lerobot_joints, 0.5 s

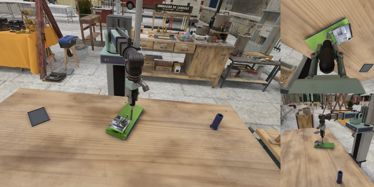R joints -16 93 78 78 0 -92 -27, 643 174 203, 1 1 -100, 69 -73 0, 32. Torso joints 670. Base. Camera 1276 181 686, -82 4 -57, -1 100 8
{"j1.pos": -16.4, "j2.pos": 92.8, "j3.pos": 78.0, "j4.pos": 78.0, "j5.pos": 0.0, "j6.pos": -92.0, "j7.pos": -27.0, "grip.pos": 33, "t1.pos": 670.0, "forward.pos": 0.0, "left.pos": 0.0, "turn_left.pos": 0.0}

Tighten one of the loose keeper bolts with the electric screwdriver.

{"j1.pos": -16.6, "j2.pos": 92.8, "j3.pos": 77.3, "j4.pos": 77.3, "j5.pos": -0.1, "j6.pos": -91.9, "j7.pos": -26.8, "grip.pos": 0, "t1.pos": 670.0, "forward.pos": 0.0, "left.pos": -0.2, "turn_left.pos": 0.0}
